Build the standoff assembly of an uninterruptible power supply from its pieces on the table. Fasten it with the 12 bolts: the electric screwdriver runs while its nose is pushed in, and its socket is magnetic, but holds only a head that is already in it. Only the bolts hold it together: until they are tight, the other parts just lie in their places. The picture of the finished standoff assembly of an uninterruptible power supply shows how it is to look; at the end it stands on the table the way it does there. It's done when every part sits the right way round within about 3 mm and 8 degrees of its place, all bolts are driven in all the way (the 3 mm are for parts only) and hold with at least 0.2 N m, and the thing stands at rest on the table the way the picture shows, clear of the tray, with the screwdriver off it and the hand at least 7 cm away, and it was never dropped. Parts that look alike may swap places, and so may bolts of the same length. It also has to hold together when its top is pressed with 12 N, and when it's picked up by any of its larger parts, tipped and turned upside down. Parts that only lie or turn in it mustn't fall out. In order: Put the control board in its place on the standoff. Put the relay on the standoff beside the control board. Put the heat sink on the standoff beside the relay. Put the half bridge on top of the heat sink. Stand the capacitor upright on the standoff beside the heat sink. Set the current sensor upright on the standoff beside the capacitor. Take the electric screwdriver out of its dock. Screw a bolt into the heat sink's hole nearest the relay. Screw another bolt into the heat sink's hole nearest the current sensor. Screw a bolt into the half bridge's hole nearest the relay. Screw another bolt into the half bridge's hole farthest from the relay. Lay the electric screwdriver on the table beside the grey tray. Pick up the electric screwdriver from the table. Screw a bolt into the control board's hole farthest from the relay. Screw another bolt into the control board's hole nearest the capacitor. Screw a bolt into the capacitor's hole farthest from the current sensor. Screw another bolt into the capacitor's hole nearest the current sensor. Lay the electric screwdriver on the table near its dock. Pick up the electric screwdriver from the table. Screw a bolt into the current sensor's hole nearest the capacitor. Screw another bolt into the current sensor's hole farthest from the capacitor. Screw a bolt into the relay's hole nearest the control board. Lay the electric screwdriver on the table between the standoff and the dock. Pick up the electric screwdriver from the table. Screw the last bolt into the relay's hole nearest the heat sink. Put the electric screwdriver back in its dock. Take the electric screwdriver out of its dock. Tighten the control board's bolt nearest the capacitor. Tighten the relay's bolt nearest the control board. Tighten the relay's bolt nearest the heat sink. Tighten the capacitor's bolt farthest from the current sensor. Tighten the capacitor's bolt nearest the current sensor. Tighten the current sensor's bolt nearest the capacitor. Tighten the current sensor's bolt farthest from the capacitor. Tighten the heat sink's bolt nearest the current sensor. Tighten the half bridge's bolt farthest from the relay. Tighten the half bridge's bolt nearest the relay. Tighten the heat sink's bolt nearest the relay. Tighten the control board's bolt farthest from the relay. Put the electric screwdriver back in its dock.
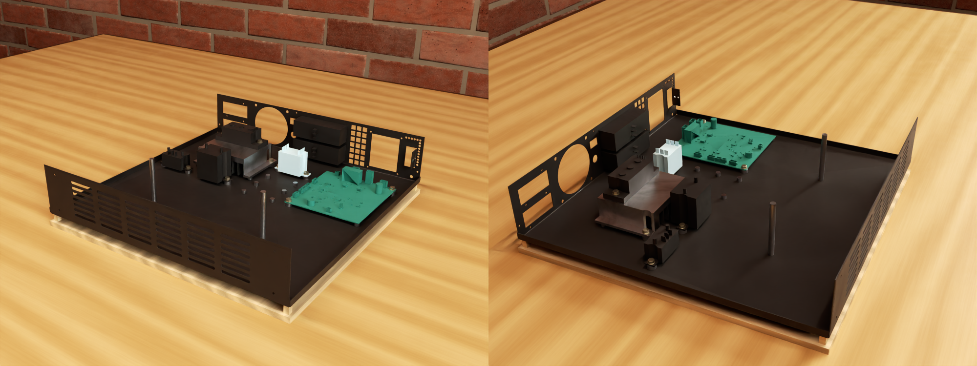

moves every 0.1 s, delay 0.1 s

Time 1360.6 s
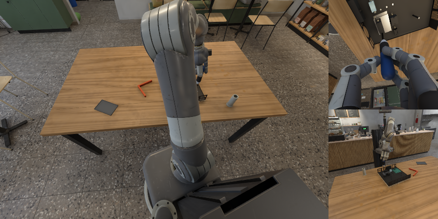C557 R559638413530595502519492598025t500483675i530505673m500532680r470506674e503539326 E478557

hold
hold
hold
hold
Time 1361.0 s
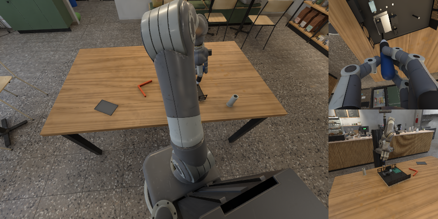C557 R559638413530595502519492598025t500483675i530505673m500532680r470506674e503539326 E478557

hold
hold
hold
hold
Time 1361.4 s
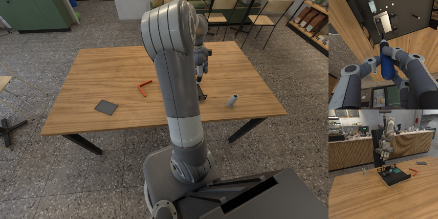C557 R559638413530595502519492598025t500483675i530505673m500532680r470506674e503539326 E478557

hold
hold
hold
hold
